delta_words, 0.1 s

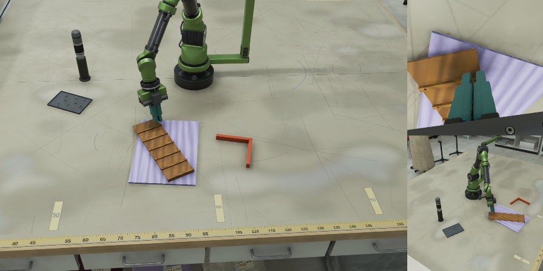R -146 1037 1194, 14 97 -22, 87 -2 49, 6. Camera 1079, 2 68 73, 100 -2 0

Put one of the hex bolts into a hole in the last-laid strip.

R left 1 down 4 near 1 close 3
